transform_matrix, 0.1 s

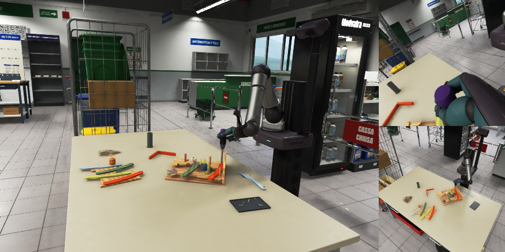R 485 56 199, 61 -63 -48, -72 -69 -1, 0, tips 17 43 122, 23 56 123, 6 57 124, -10 44 55, -22 42 51. Base. Camera 1220 1292 573, -40 -89 -22, -92 40 3
matrix: 0.328 -0.723 0.608 0.485 -0.355 -0.691 -0.630 0.056 0.875 -0.009 -0.483 0.199; gripper: 0.000; thumb: 0.017 0.043 0.122; index: 0.023 0.056 0.123; middle: 0.006 0.057 0.124; ring: -0.010 0.044 0.055; little: -0.022 0.042 0.051
base: 0.000 0.000 0.000

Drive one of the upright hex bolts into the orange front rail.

matrix: 0.324 -0.723 0.610 0.485 -0.355 -0.691 -0.630 0.056 0.877 -0.012 -0.481 0.197; thumb: 0.017 0.060 0.114; index: 0.022 0.050 0.122; middle: 0.006 0.049 0.120; ring: -0.010 0.043 0.055; little: -0.021 0.042 0.051
